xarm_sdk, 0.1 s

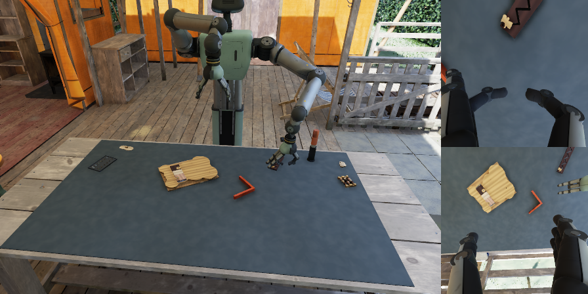R 573 -14 514, 0 0 -100, 0 100 0, 126, tips 0 -75 145, 23 74 147, 0 74 147, -23 74 147. L 496 367 98, 2 -5 -100, -23 97 -6, 27, tips 0 27 129, 23 -94 137, 0 -18 129, -23 -97 134. Base. Camera 1807 145 987, -85 -9 -52, -10 99 0
right.set_servo_cartesian([572.7, -14.2, 513.7, -179.8, -0.2, -180.0])
right.set_gripper_position(850)
right.move_thumb(0.0, -75.3, 145.1)
right.move_index(23.0, 73.7, 146.7)
right.move_middle(0.0, 73.7, 146.7)
right.move_ring(-23.0, 73.7, 146.7)
left.set_servo_cartesian([495.7, 366.9, 97.5, -176.8, 0.3, -166.5])
left.set_gripper_position(185)
left.move_thumb(0.0, 26.7, 128.9)
left.move_index(23.0, -93.6, 136.7)
left.move_middle(0.0, -18.4, 129.3)
left.move_ring(-23.0, -97.4, 133.6)
base.move(0.0, 0.0, 0.0)

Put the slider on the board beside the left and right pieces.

right.set_servo_cartesian([573.0, -14.4, 513.6, -179.8, -0.1, -180.0])
right.move_index(23.0, 73.6, 146.8)
right.move_middle(0.0, 73.6, 146.8)
right.move_ring(-23.0, 73.6, 146.8)
left.set_servo_cartesian([449.1, 359.2, 95.4, -177.2, 0.2, -177.0])
left.set_gripper_position(314)
left.move_thumb(0.0, 34.7, 130.9)
left.move_index(23.0, -100.3, 131.6)
left.move_middle(0.0, -33.4, 132.3)
left.move_ring(-23.0, -102.4, 128.6)
base.move(0.0, -0.2, 0.0)
